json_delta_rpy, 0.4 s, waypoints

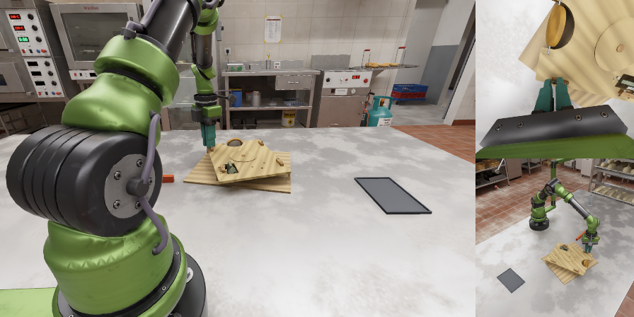R 497 -48 58, 0 0 -100, -79 -62 0, 11. Camera -174 -122 314, 90 -2 -43, -3 -100 -1

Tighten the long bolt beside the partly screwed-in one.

{"arm": {"position": {"x": 1.1, "y": 1.0, "z": 0.1}, "rotation": {"roll": 0.0, "pitch": 0.0, "yaw": -0.2}, "grip": 0.09}}
